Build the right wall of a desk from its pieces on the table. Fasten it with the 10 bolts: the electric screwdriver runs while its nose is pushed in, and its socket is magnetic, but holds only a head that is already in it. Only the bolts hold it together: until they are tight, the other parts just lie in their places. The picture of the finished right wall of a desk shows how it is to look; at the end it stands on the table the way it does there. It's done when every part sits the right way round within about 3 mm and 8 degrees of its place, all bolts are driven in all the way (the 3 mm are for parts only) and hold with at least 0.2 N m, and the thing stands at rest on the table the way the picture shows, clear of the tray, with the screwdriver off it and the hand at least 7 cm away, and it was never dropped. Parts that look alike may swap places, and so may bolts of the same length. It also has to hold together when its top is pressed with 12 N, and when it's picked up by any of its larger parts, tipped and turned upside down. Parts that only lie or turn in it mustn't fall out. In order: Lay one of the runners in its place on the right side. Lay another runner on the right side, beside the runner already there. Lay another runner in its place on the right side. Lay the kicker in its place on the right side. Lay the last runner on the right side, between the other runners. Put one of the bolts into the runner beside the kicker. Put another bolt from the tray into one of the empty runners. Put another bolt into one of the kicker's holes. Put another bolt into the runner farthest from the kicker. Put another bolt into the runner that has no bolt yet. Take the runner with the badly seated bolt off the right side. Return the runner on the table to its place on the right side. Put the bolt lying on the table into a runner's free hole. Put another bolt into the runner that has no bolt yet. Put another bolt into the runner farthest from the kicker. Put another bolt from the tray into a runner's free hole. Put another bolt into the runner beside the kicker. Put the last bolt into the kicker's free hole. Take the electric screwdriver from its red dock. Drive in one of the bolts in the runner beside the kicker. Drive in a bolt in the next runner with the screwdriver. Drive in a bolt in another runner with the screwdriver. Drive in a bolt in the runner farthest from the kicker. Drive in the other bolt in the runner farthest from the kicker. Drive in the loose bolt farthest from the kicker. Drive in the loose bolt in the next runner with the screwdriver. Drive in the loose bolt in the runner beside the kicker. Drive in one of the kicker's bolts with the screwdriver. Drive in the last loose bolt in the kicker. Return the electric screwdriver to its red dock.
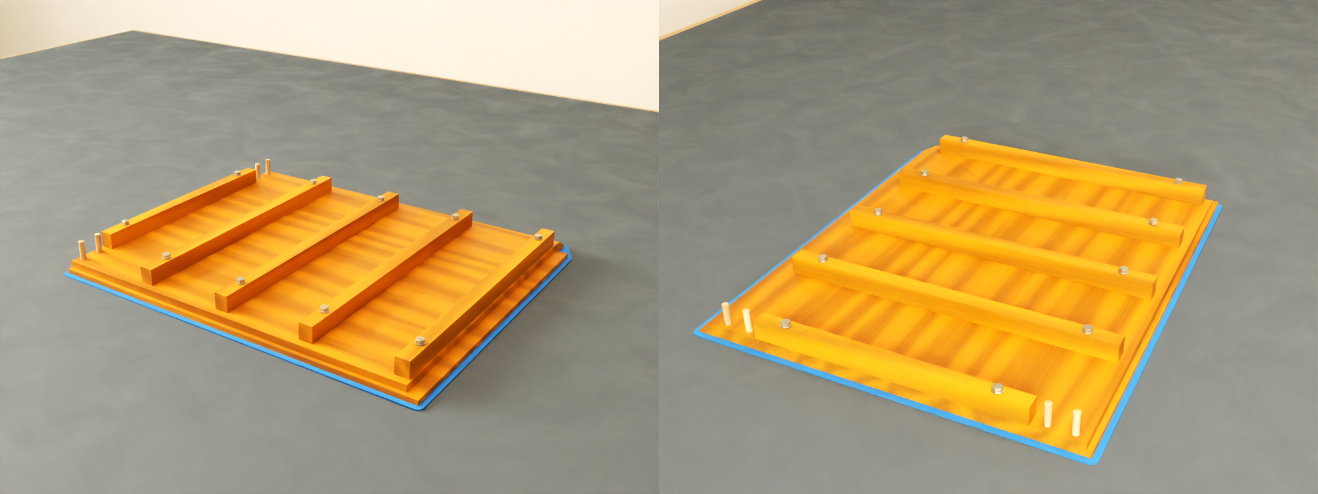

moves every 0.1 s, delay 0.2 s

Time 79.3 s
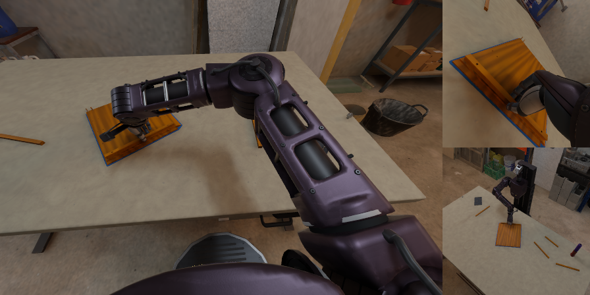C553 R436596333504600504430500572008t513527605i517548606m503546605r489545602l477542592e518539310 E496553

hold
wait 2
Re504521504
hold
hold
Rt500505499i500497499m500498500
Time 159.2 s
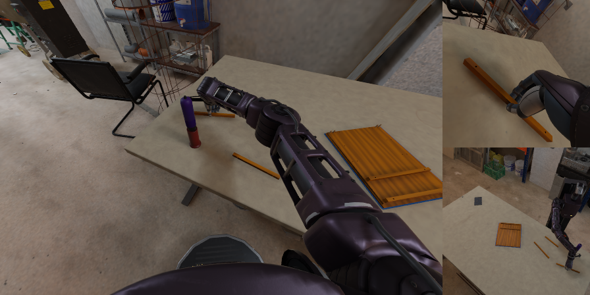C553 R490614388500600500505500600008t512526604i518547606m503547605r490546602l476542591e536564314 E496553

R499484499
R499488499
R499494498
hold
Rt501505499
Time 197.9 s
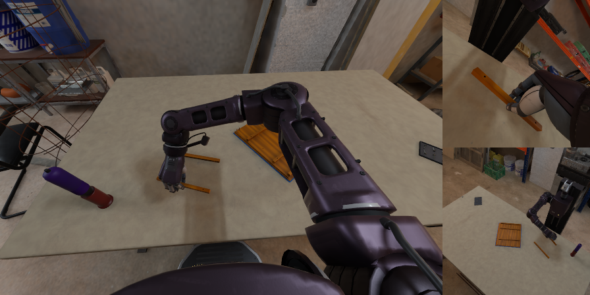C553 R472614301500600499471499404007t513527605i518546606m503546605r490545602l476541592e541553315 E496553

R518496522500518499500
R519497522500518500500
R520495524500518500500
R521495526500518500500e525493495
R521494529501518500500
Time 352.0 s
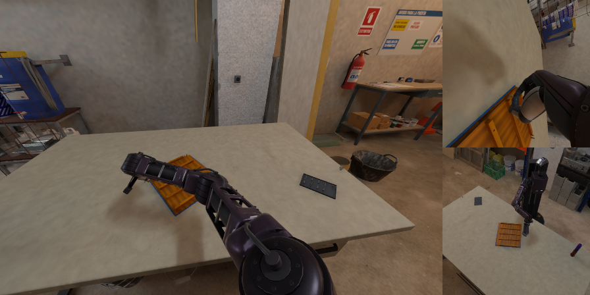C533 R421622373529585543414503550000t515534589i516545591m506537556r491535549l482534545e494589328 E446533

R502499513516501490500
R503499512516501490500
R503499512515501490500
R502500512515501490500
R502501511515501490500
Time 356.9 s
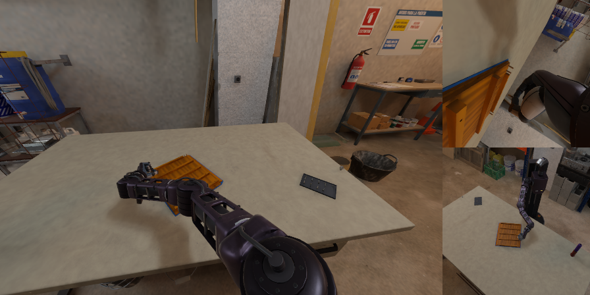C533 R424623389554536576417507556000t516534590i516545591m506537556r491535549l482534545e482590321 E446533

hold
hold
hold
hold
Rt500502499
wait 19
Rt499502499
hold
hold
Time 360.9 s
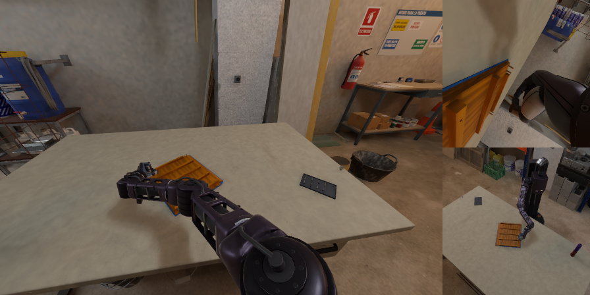C533 R424623389554535576417507556000t515535590i516545591m506537556r491535549l482534545e482590321 E446533

R499503498
R500501498501500499500
hold
hold
hold
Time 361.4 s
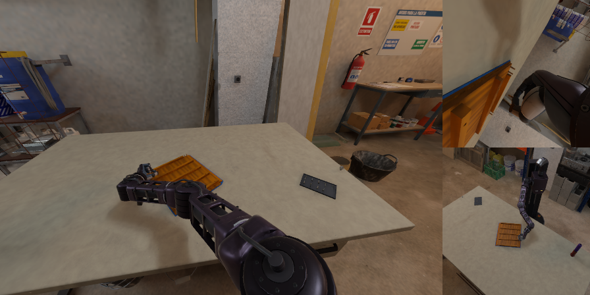C533 R424624389555533577417507556000t515535590i516545591m506537556r491535549l482534545e481591320 E446533

hold
hold
hold
hold
hold
hold
R500499499
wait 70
R500503499500500501500
R500507499501500502500
R500509498502500502500
R500508498
R500505499501500501500
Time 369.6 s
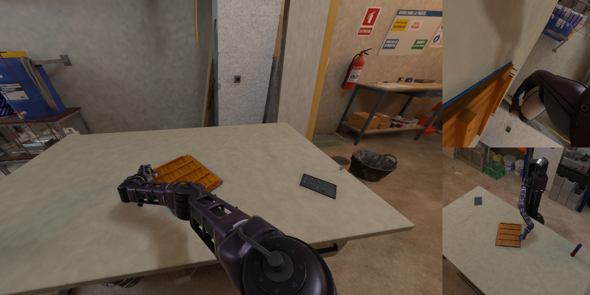C533 R424627389554533577417505556000t515535590i516545591m506537556r491535549l482534545e480592319 E446533

R500503499
R501501498500500501500
R501500499
hold
hold
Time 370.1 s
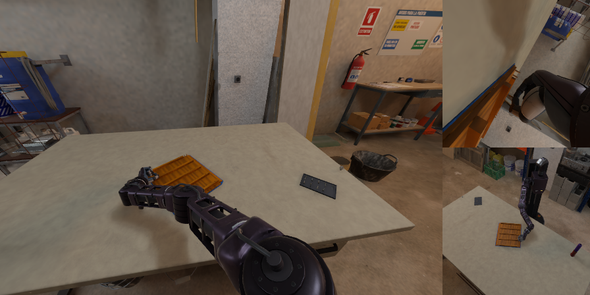C533 R424629389554533577417503556000t515535590i516545591m506537556r491535549l482534545e480593318 E446533

Re501506498
hold
hold
hold
hold
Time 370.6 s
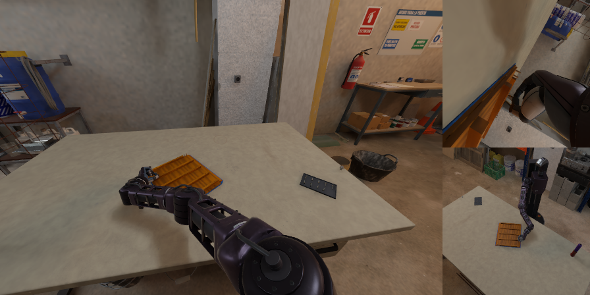C533 R424629389554533577417503556000t515535590i516545591m506537556r491535549l482534545e480594318 E446533

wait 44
R500500499
hold
R500500498
R500500498
R500501499t500501499i500498499
Ri500499500
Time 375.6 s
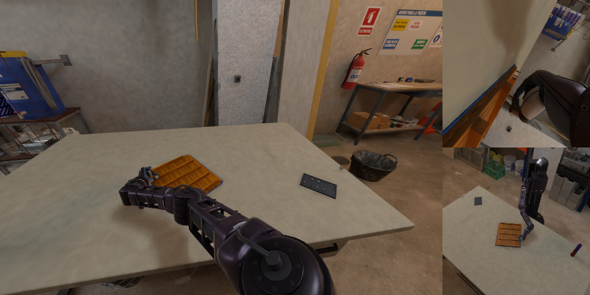C533 R424629389554533577417503556000t515535590i516545591m506537556r491535549l482534545e480594317 E446533

R500500499t500499500i500501500
Rt500497500i500503500
Rt500495501i499506500
Rt500494500i499506500m500499503r500499502l500500501
Rt500495500m500499504r500499504
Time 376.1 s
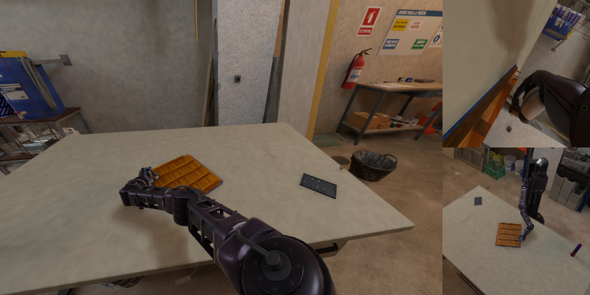C533 R424630389554533577417503556000t515532590i516548591m506538556r491535549l482534545e479594317 E446533

Rm499500505
Rm499500504r500499504l500500501
Rm500500502r500500502l500500501
Rm500500502r500500502l500500501
Rl500500501
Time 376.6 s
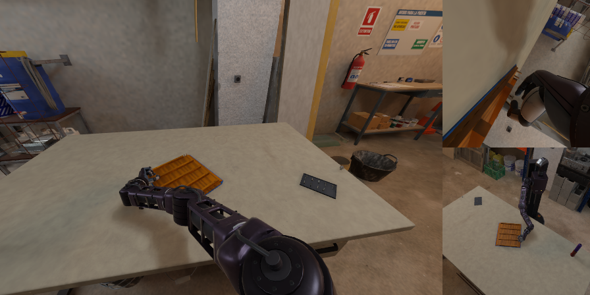C533 R424630389554533577417503556005t515527590i515552591m505536561r492534555l482534547e479594317 E446533

Rl500500501
Rl500500501e500511493
Rl500500501
Rl500500501
hold
R501499499l501499502
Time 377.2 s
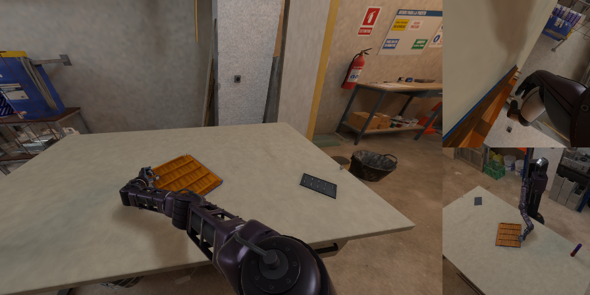C533 R424630389554533577417503556005t515527590i515552591m505537562r492534555l482534548e479597315 E446533

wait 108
R500496498
R501492498
R502488499499501501500
R503485500498502501500
R504484500496504503500
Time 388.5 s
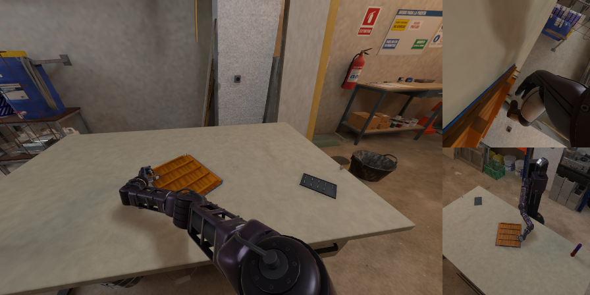C533 R424628389554534577417503556005t515527590i515552591m505537562r492534555l482533550e481597317 E446533

R505484500494506504500
R508487499493508506500
R510491499491510508500t500499500i500501500
R511494500490512509500
R511495499490512509500
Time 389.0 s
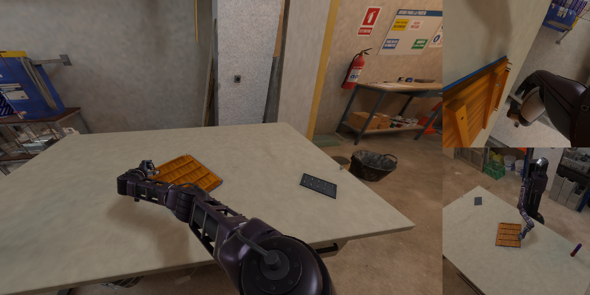C533 R427621389558546567424503564005t515527590i515552591m505537562r492534555l482533550e482594319 E446533

R511496498491511509500
R508494498493509509500e495506492
R509494499493510509500e487513483
R512497500492511509500e485511482
R513498502492512510500e487503487
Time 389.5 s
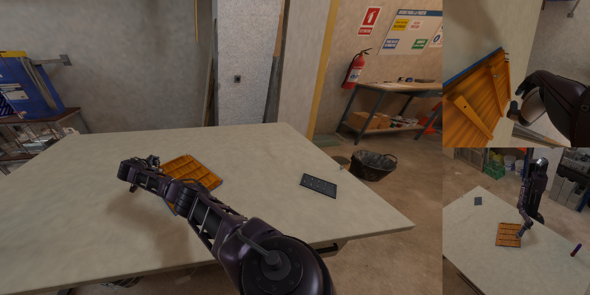C533 R433619388559568544439503579006t515526590i515553591m505537562r492534555l482533550e479595317 E446533

R513497504493512511500e490496493
R511496506494512511500
R509494508495512511500e495487504
R509493510496512511500
R509494510496512511500
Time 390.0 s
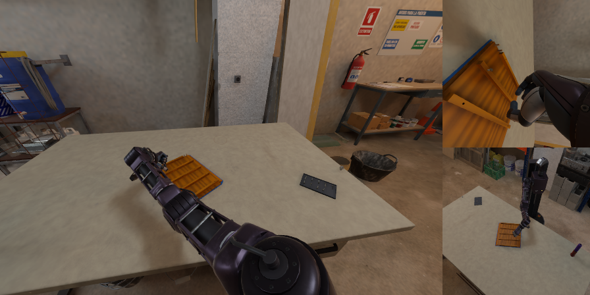C533 R439619390552582523455503589006t515526590i515553591m505537562r492534555l482533550e475593314 E446533

R509494509496511511500
R508494507497510510500
R506496504498508508500
R504497502499505505500
R502498501500502503500
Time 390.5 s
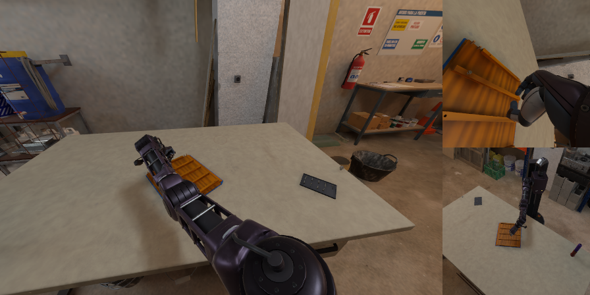C533 R442617394538592507474503596006t515526590i515553591m505537562r492534555l482533550e475587318 E446533

hold
hold
hold
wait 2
B500500494
B500500484
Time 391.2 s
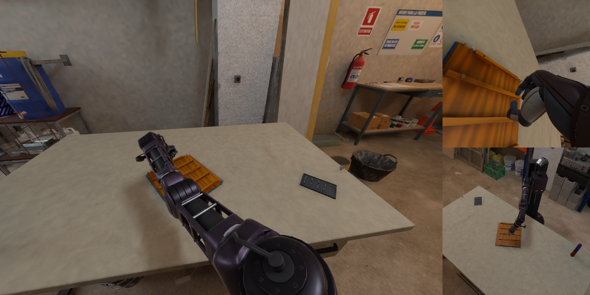C533 R443616395534594506476503597006t515526590i515553591m505537562r492534555l482533550e476587318 E446533

B500500473
B500501463
B500501453
B500501444
B500500436
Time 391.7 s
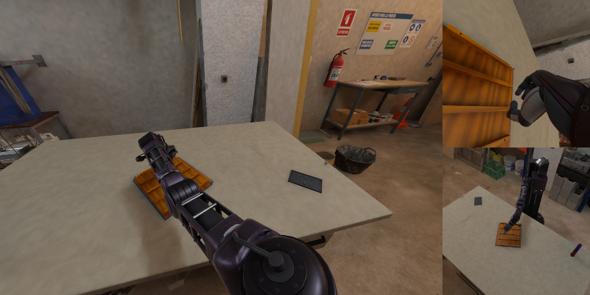C533 R443616395534594506476503597006t515526590i515553591m505537562r492534555l482533550e476587318 E446533

B500500430
B500501425
B500501422
R500498498 B500501422
B500501422
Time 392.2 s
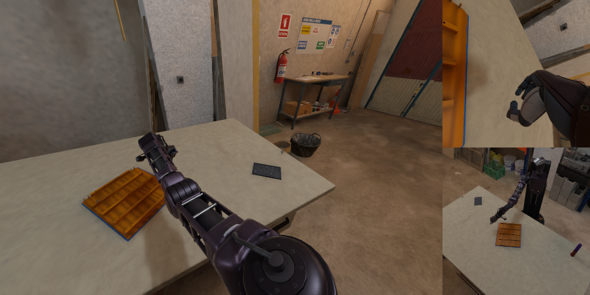C533 R443616395534594506476503597006t515526590i515553591m505537562r492534555l482533550e476587318 E446533

B500501424
B500501427
B500501432
B500501440
B500500448
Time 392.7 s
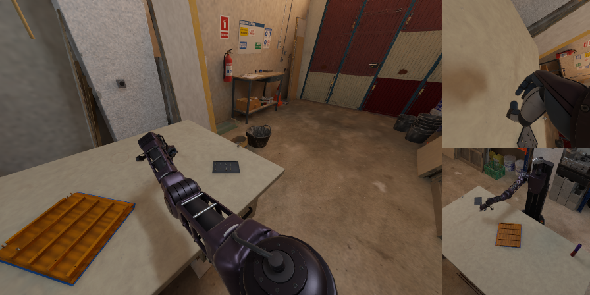C533 R443616395534594506476503597006t515526590i515553591m505537562r492534555l482533550e476587318 E446533

B500500457
B500500468
B500501478
B500500489
hold
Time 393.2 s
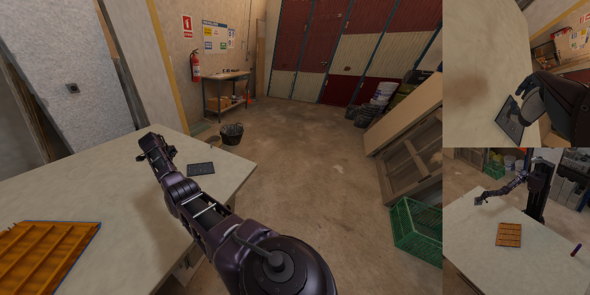C533 R443616395534594506476503597006t515526590i515553591m505537562r492534555l482533550e475587318 E446533

hold
hold
hold
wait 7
R501499499500501501500
R502500500500503502500
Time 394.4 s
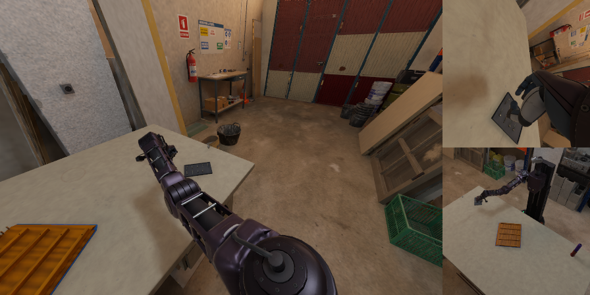C533 R443616395534594506476503597006t515526590i515553591m505537562r492534555l482533550e476587318 E446533

R505500501499506504500
R507500502499508506500e499499500
R510500503499511509500
R512501503499514510500e500501500
R513501504499515511500
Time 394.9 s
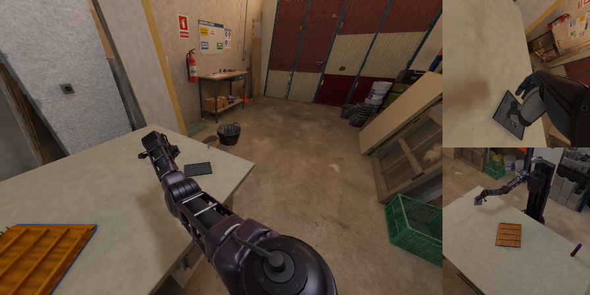C533 R446617396525597501488502599006t515526590i515553591m505537562r492534555l482533550e476587319 E446533

R511501505500515511500e500500499
R512501505501515511500
R512501504502515511500
R513501505502516511500
R513502506503516510500
